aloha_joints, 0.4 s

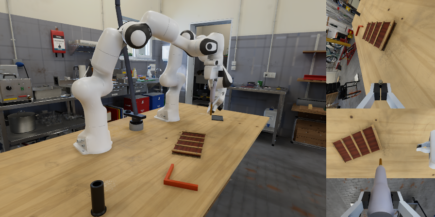R joints 21 26 38 87 -17 72 61, 476 167 346, 2 0 -100, 0 100 0, 34. L joints 9 5 -30 153 68 65 -36, 422 351 137, 13 -82 -55, -57 39 -72, 2. Camera 904 -930 464, -57 79 -23, 81 59 2
[0.165, 0.088, -0.516, 2.678, 1.184, 1.143, -0.627, 0.02, 0.375, 0.447, 0.659, 1.522, -0.297, 1.261, 1.073, 0.43]

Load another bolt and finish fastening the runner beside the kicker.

[0.219, 0.234, -0.430, 2.618, 1.452, 1.337, -0.198, 0.00, 0.374, 0.446, 0.659, 1.523, -0.297, 1.261, 1.072, 0.31]
